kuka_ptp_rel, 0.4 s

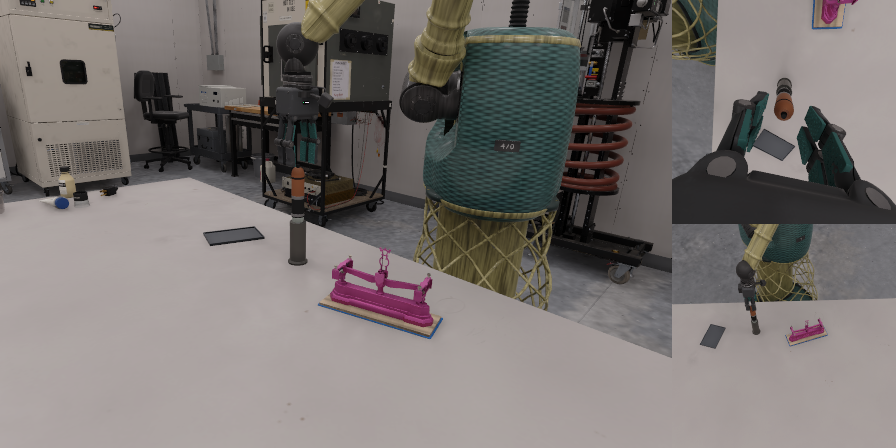R joints 149 -13 -48 134 -133 44 44, 445 -471 258, -1 0 -100, 84 -54 -1, 50. Torso joints 605. Camera 1378 -160 429, -92 -22 -32, -24 97 3

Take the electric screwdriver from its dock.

PTP_REL {A1 -2.31, A2 3.84, A3 3.17, A4 0.90, A5 3.96, A6 -5.91, A7 -2.84}
